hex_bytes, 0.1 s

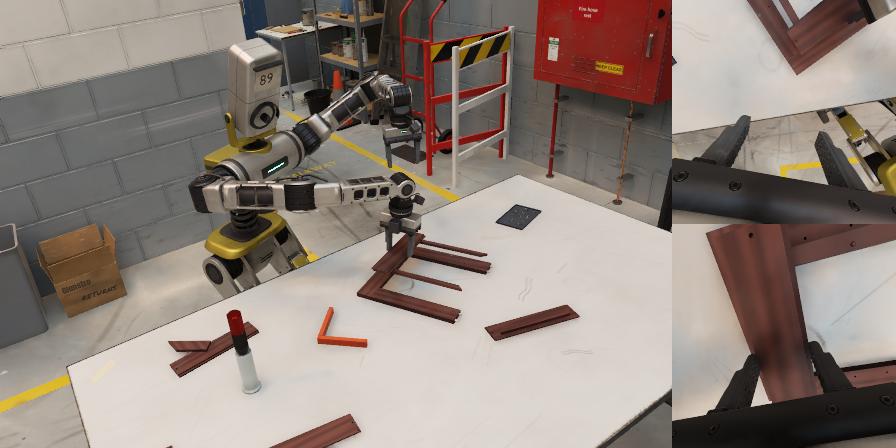R 95 888 1409, -7 100 0, 84 6 -53, 57. L 137 700 1621, 0 100 0, -99 0 -15, 76. Base. Camera 982, -5 49 87, 99 11 0

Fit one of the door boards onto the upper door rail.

80C80C8937E67FA80591F8008008008008008004F2800800800
